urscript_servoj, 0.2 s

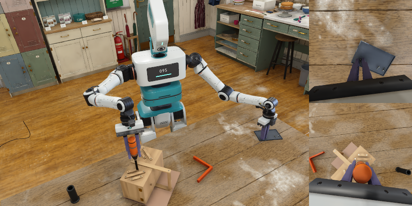R joints 90 43 -76 79 -102 91 -143, 608 -290 1021, 28 -1 -96, -6 -100 -1, 37. L joints 34 32 15 60 -164 102 173, 472 551 775, 0 0 -100, -35 94 0, 11. Torso joints 368. Base. Camera 1455 -339 1854, -82 17 -55, 25 97 -8
servoj([1.5764, 0.7541, -1.3317, 1.3743, -1.7816, 1.5893, -2.4915]) # right
rq_move(182) # right
servoj([0.5947, 0.5526, 0.2652, 1.0411, -2.8586, 1.7844, 3.0130]) # left
rq_move(233) # left
set_torso([0.368])
set_base([0.000, 0.000, 0.0000])

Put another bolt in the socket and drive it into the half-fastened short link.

servoj([1.5684, 0.7402, -1.3390, 1.3529, -1.7829, 1.5871, -2.4975]) # right
rq_move(254) # right
servoj([0.5921, 0.5441, 0.2594, 1.0079, -2.8615, 1.7463, 3.0122]) # left
rq_move(239) # left
set_torso([0.367])
